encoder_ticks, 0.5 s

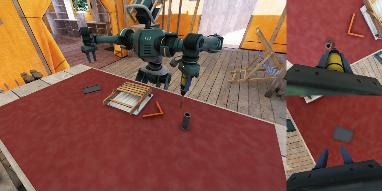R joints 85 62 -63 113 -83 111 -38, 399 -291 247, 0 0 -100, 100 0 0, 40. L joints 128 73 -116 86 -80 102 -34, 432 479 266, 1 -1 -100, -71 -70 0, 34. Torso joints 334. Base. Camera 992 627 598, -67 -48 -57, -57 82 -2
3013,2757,1329,3334,1101,3315,1611,40,3509,2880,732,3028,1139,3203,1662,34,334,0,0,2048

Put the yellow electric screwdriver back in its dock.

3013,2757,1329,3334,1100,3315,1611,40,3488,2888,737,2940,1113,3202,1566,0,334,0,0,2048
